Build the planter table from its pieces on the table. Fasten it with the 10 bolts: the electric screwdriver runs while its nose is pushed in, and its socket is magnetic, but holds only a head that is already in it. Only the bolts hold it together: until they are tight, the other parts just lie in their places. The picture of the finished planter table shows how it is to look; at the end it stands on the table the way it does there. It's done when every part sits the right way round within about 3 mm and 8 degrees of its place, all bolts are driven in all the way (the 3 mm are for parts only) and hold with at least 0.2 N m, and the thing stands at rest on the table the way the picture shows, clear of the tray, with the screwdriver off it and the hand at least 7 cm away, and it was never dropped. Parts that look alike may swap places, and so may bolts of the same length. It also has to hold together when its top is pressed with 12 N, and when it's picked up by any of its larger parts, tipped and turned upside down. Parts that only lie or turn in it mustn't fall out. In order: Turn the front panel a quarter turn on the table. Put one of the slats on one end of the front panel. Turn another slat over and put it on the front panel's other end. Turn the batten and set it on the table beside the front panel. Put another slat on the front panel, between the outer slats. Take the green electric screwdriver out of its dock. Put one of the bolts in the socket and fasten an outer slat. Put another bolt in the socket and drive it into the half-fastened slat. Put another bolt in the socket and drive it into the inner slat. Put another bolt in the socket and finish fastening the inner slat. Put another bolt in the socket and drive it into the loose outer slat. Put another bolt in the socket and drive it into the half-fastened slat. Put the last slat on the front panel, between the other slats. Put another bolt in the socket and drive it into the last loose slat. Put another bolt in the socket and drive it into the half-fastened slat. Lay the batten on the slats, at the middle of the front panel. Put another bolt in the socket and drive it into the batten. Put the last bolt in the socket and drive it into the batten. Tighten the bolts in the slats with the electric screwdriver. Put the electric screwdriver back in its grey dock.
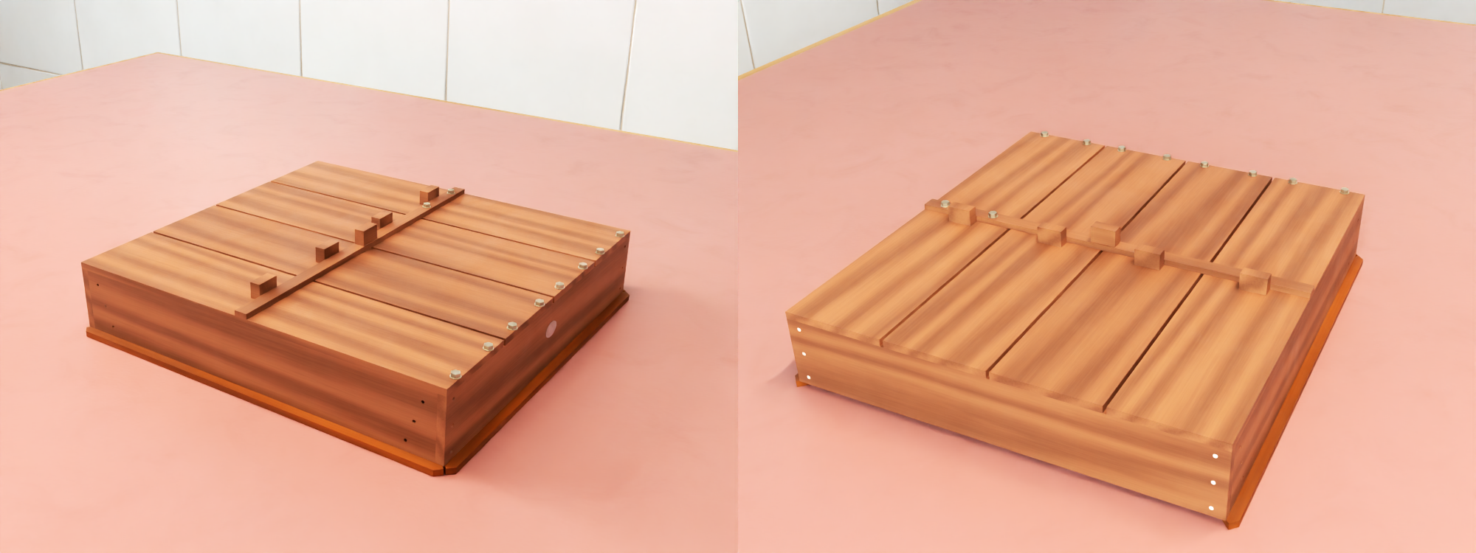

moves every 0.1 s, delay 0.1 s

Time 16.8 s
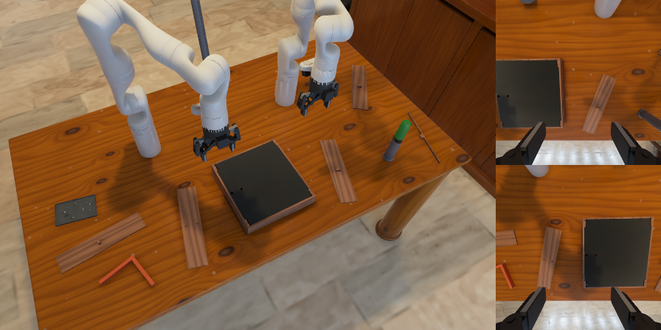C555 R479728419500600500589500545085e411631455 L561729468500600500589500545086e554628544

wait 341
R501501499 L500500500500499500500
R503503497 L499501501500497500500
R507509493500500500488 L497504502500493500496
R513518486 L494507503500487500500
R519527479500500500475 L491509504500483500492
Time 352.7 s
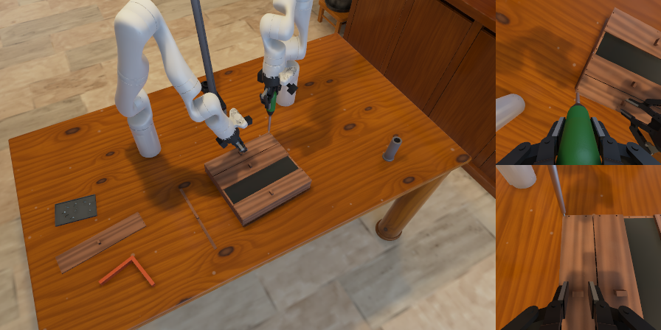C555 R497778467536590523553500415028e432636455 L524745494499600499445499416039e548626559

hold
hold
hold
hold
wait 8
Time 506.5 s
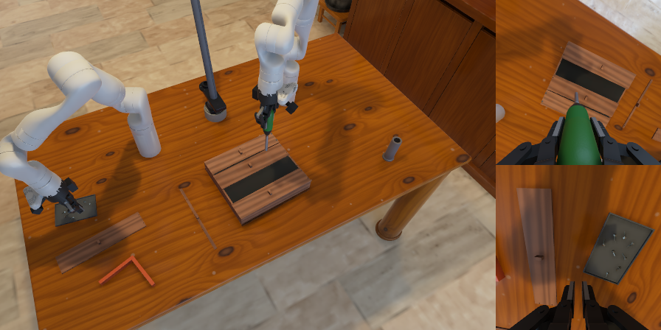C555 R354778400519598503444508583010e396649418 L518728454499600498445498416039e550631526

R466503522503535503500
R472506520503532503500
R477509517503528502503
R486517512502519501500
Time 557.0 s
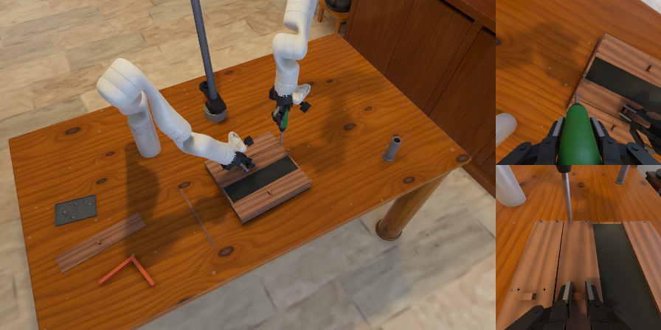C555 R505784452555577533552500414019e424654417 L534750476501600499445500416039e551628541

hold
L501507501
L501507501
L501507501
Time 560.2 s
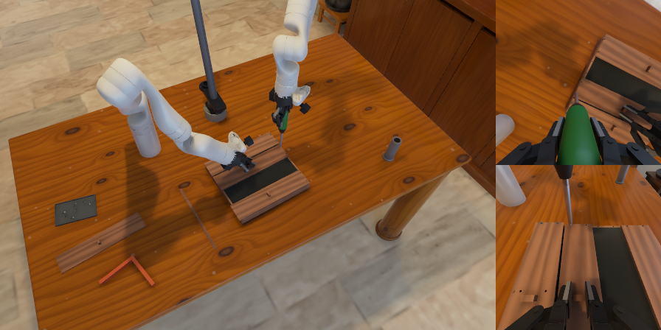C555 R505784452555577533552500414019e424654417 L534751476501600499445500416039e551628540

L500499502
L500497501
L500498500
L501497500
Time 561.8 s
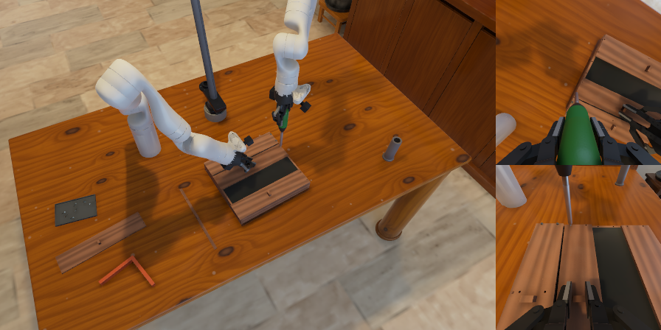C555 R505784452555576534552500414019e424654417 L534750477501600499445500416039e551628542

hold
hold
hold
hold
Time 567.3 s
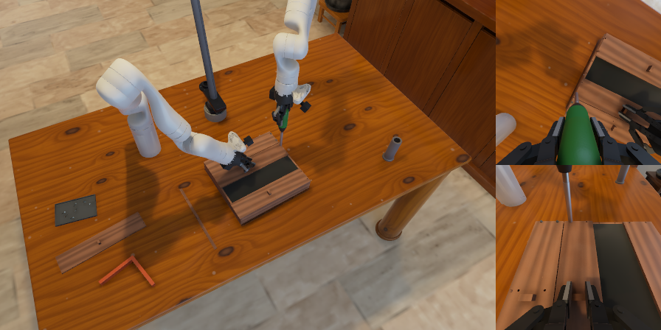C555 R505784453555577533552500414019e424654417 L534750476501600499445500416039e551628542

L500506500
L500509500
L500504501
L500498501
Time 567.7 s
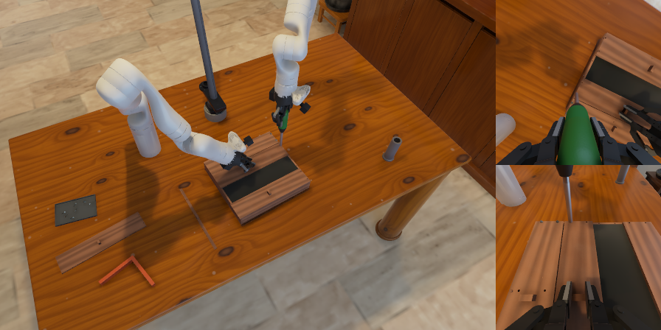C555 R505784453555577533552500414019e424654417 L534751476501600500445500416039e551628540

L500496501
L500497501
hold
hold
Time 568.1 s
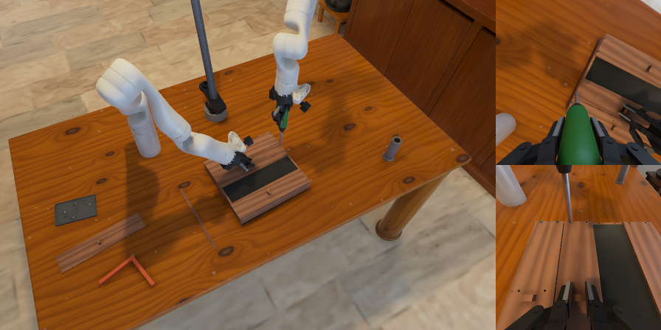C555 R505784453555577533552500414019e424654417 L534750477501600499445500416039e551628542

hold
hold
hold
hold
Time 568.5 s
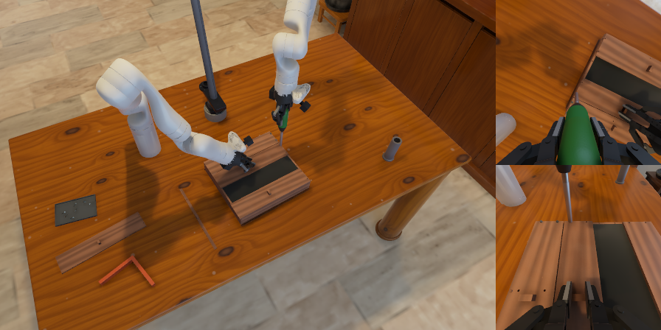C555 R505784453555577533552500414019e424654417 L534750477501600499445500416039e551628542

hold
hold
L500498500500500500500
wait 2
L500500500
L500506500
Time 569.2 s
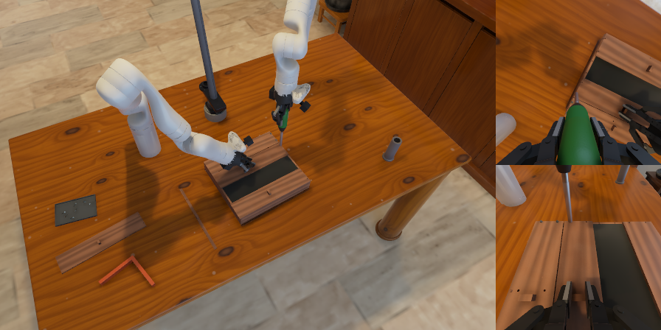C555 R505784453555577533552500414019e424654417 L534750477501600499445500416039e551628542

L501509500
L501504501
L501498501
L501497501
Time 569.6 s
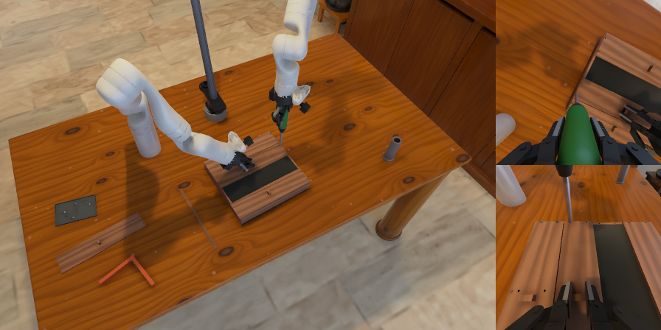C555 R505784453555577533552500414019e424654417 L534750476501600499445500416039e551628541

L501498500
L501498500
hold
hold
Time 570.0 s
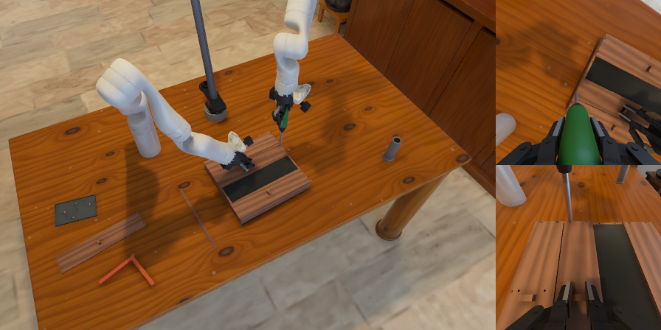C555 R505784453555577533552500414019e424654417 L534750477500600499445499416039e551628542

hold
hold
hold
hold
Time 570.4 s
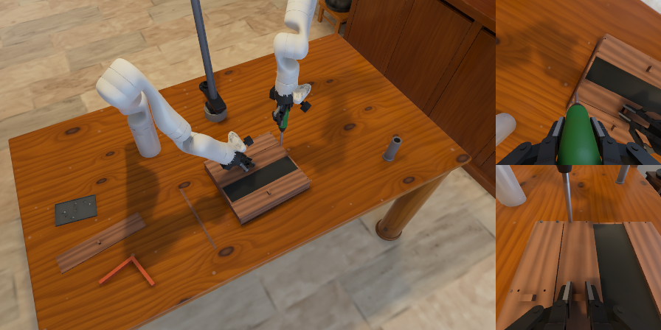C555 R505784453555577533552500414019e424654417 L534750477500600499445499416039e551628542

hold
hold
hold
L501502500
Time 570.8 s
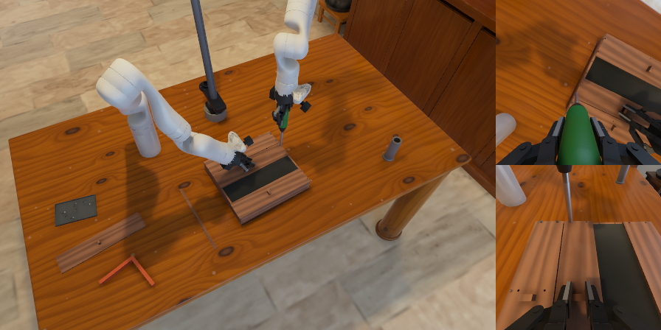C555 R505784453555577533552500414019e424654417 L534750477500600499445499416039e551628542

L501508500
hold
L500501501
L500497501
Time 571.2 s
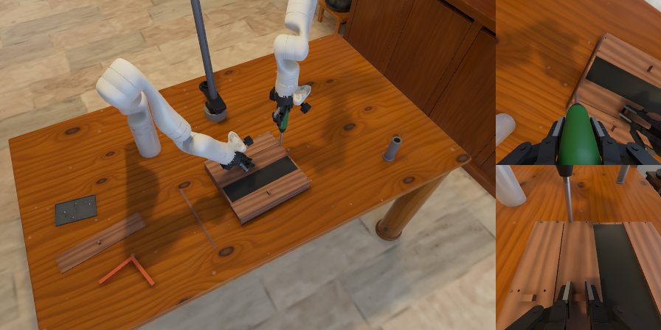C555 R505784453555577533552500414019e424654417 L534751476500600499445500416039e551628541

L500497501
hold
hold
L500498500
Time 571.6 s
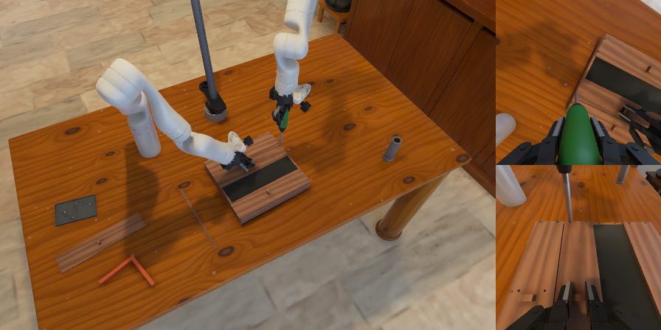C555 R505784453555577533552500414019e424654417 L534750477500600499445499416039e551628542

hold
hold
hold
hold
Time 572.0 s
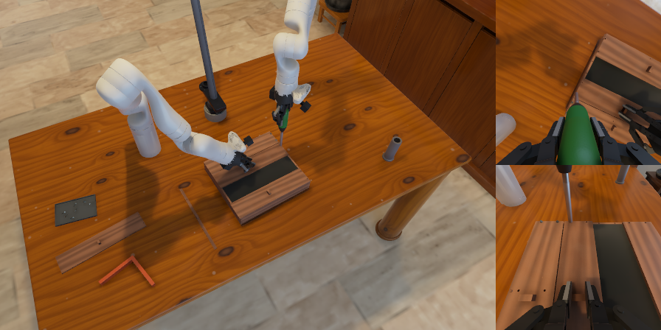C555 R505784453555577533552500414019e424654417 L534750477500600499445499416039e551628542

hold
hold
hold
L501500500
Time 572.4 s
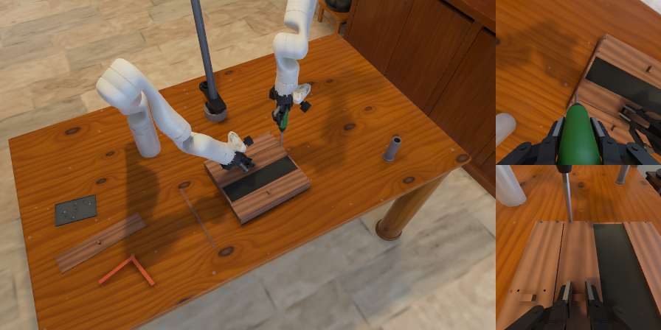C555 R505784453555577533552500414019e424654417 L534750477501600499445499416039e551628542

L500505500
L500509500
L499505501
L500498501
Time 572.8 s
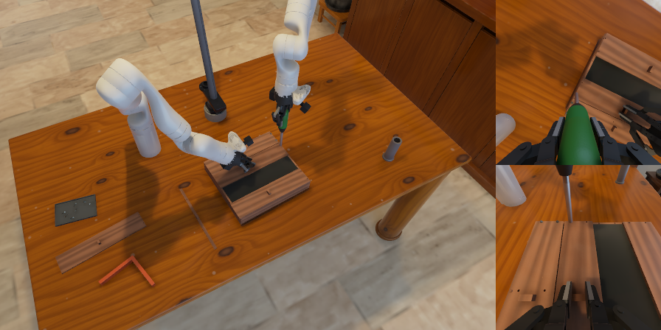C555 R505784453555577533552500414019e424654417 L534751476501600499445500416039e551628541

L500497501
L501498501
hold
L500498500
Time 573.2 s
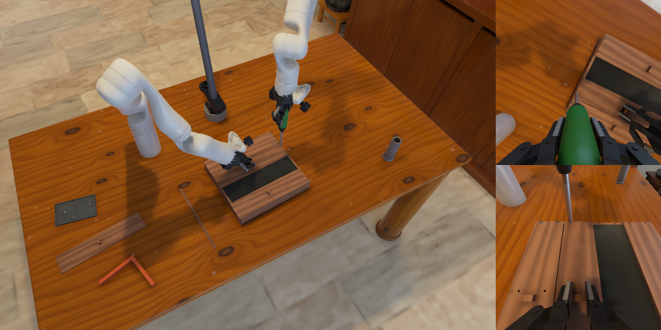C555 R505784453555577533552500414019e424654417 L534750477501600499445499416039e551628542

hold
hold
hold
hold
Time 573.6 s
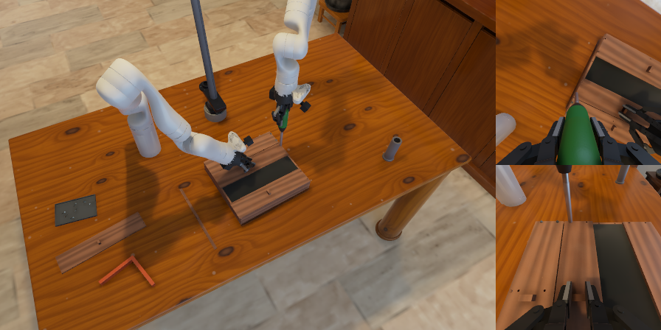C555 R505784453555577533552500414019e424654417 L534750477501600499445500416039e551628542

hold
hold
hold
hold
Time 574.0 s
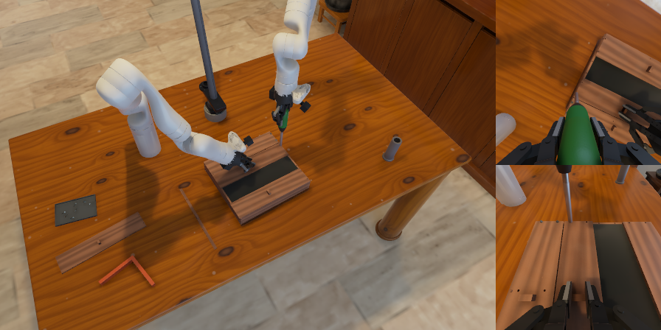C555 R505784453555577533552500414019e424654417 L534750477501600499445500416039e551628542

L500499500
L500504500
L500508500
L500504501
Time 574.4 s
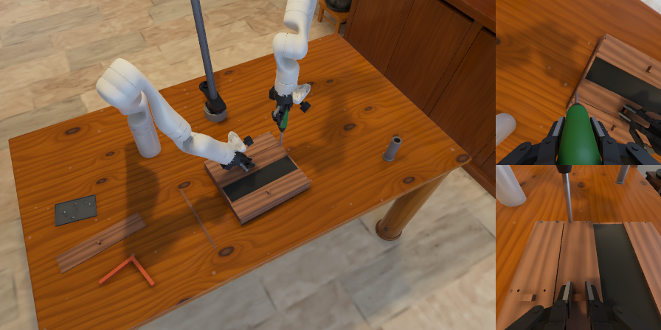C555 R505784453555577533552500414019e424654417 L534750477501600499445500416039e551628541

L500498501
L501497502
L501497501
hold
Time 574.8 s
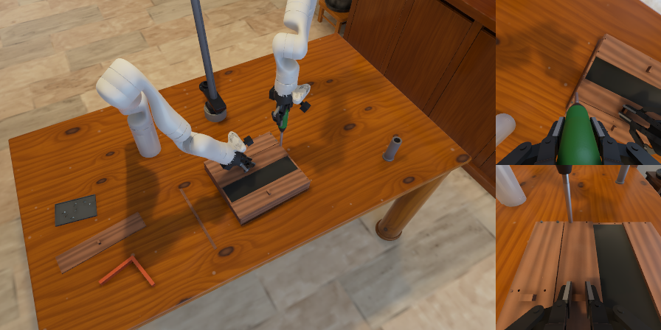C555 R505784453555577533552500414019e424654417 L534750477501600499445499416039e551628542

hold
hold
hold
hold
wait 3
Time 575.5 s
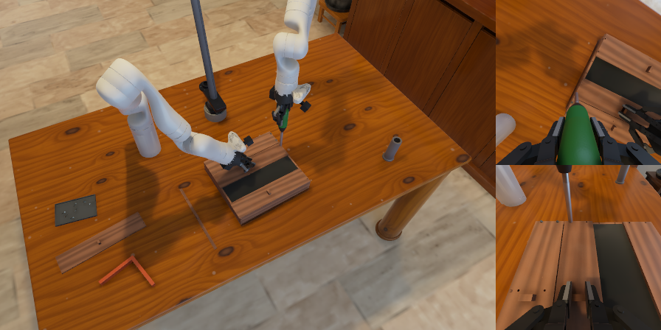C555 R505784453555577533552500414019e424654417 L534750477500600499445499416038e551628542

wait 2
L500501500
L500507500
L500508500
L501502501
L501498501
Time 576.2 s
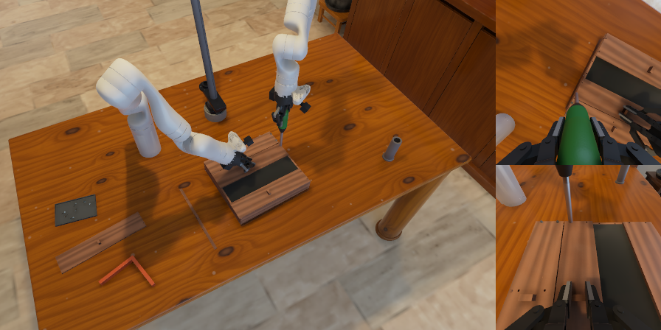C555 R505784453555577533552500414019e424654417 L534751476501600499446500416038e551628541

L500498501
L500497501
hold
hold
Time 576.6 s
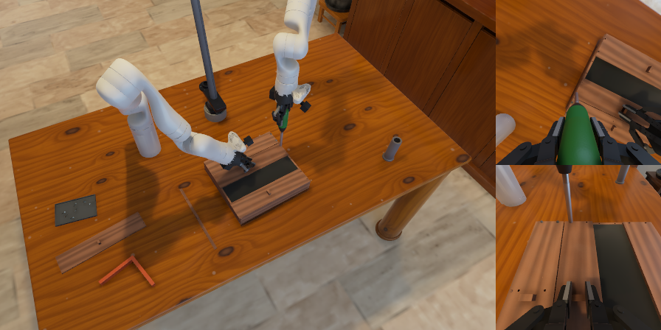C555 R505784453555577533552500414019e424654417 L534750477500600499445499416038e551628542

hold
hold
hold
hold
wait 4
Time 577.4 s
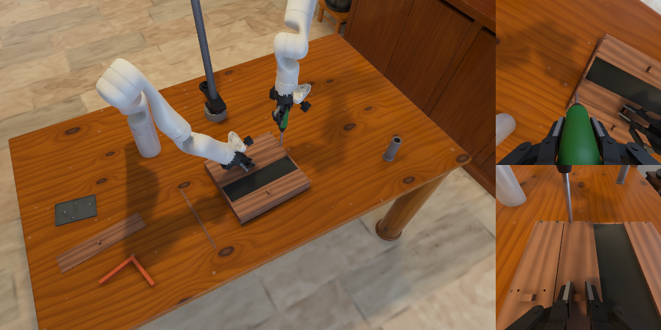C555 R505784453555577533552500414019e424654417 L534750477500600499445499416038e551628542

L500502500
L500508500
hold
L500501500
L500499500
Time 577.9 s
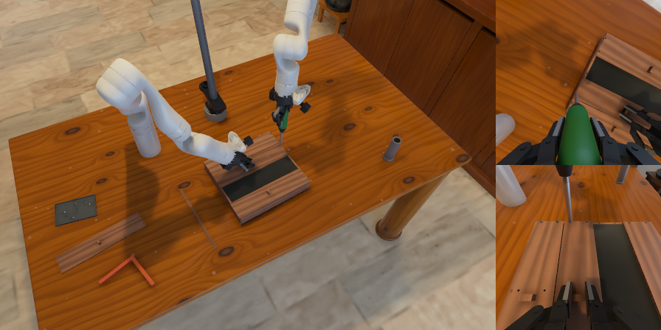C555 R505784453555577533552500414019e424654417 L534751476501600499446500416038e551628541

L500497500
hold
L501497500
hold
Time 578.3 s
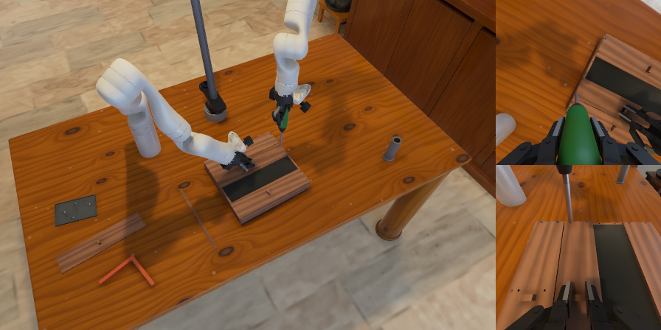C555 R505784453555577533552500414019e424654417 L534750477501600499445499416038e551628542

L500498500
hold
hold
hold
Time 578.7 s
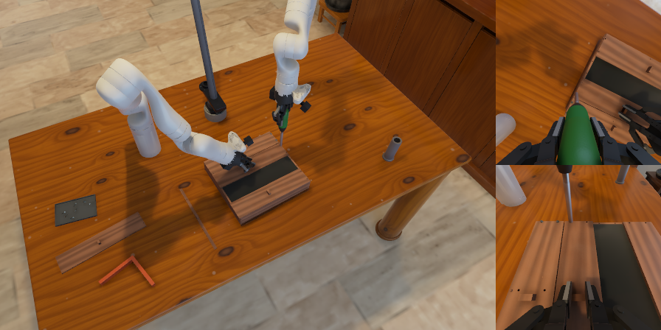C555 R505784453555577533552500414019e424654417 L534750477501600499445499416038e551628542

hold
hold
hold
hold
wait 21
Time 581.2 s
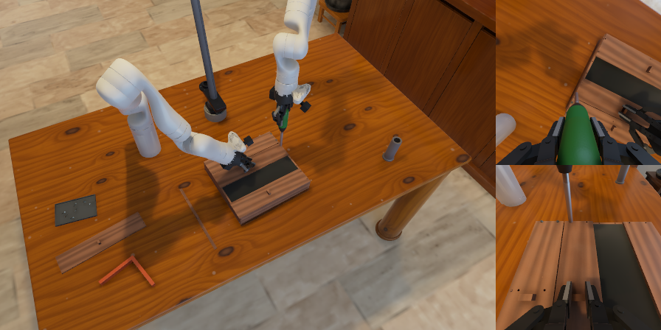C555 R505784453555577533552500414019e424654417 L534750476501600499445499416038e551628542

hold
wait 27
R500500500500500500504
hold
R500500500500500500504 L500498500
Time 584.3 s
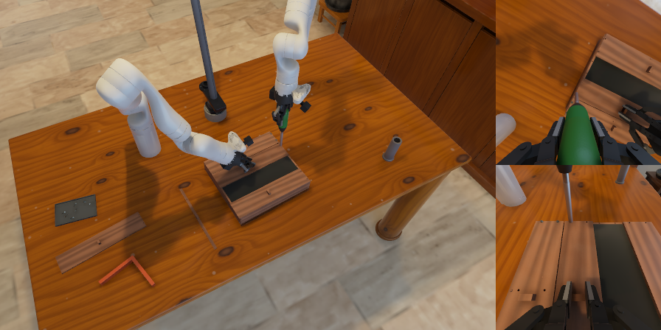C555 R505784453555577533552500414020e424654417 L534750476501600499445499416038e551628542

L500496500
L500493500
L500489500
L500484500
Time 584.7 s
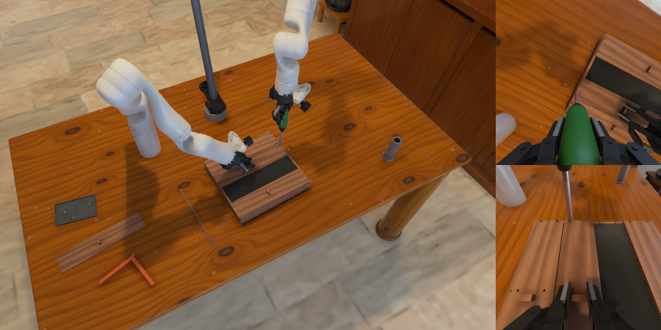C555 R505784453555577533552500414024e424654417 L534749477501600499445499416038e551628542

L499477498
R500498500500500500505 L496471494
R500495500 L490470484
R500491500 L482474475500500501500
